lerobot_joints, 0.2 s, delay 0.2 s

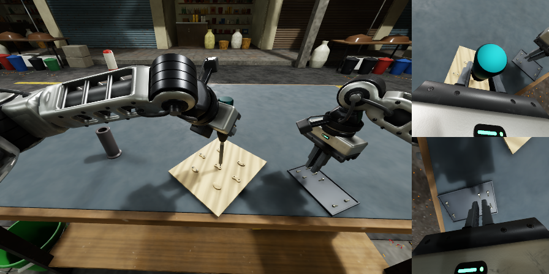R joints 69 56 -59 104 -97 104 -66, 435 -278 53, 0 2 -100, 94 34 1, 8. L joints 88 27 -76 118 -122 77 -123, 458 -27 157, 58 -41 -71, -57 -82 0, 35. Torso joints 249. Base. Camera 127 5 376, 79 4 -61, 5 -100 0
{"right_j1.pos": 68.6, "right_j2.pos": 56.4, "right_j3.pos": -58.7, "right_j4.pos": 104.4, "right_j5.pos": -97.2, "right_j6.pos": 104.3, "right_j7.pos": -66.1, "right_grip.pos": 8, "left_j1.pos": 88.4, "left_j2.pos": 26.7, "left_j3.pos": -75.9, "left_j4.pos": 117.9, "left_j5.pos": -122.2, "left_j6.pos": 76.7, "left_j7.pos": -123.2, "left_grip.pos": 32, "t1.pos": 249.4, "forward.pos": 0.0, "left.pos": 0.0, "turn_left.pos": 0.0}

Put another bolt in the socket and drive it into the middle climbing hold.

{"right_j1.pos": 66.4, "right_j2.pos": 56.1, "right_j3.pos": -60.4, "right_j4.pos": 104.4, "right_j5.pos": -100.3, "right_j6.pos": 102.5, "right_j7.pos": -67.0, "right_grip.pos": 17, "left_j1.pos": 88.4, "left_j2.pos": 26.8, "left_j3.pos": -75.8, "left_j4.pos": 117.9, "left_j5.pos": -122.1, "left_j6.pos": 76.7, "left_j7.pos": -123.2, "left_grip.pos": 0, "t1.pos": 249.6, "forward.pos": -0.1, "left.pos": 0.0, "turn_left.pos": 0.0}
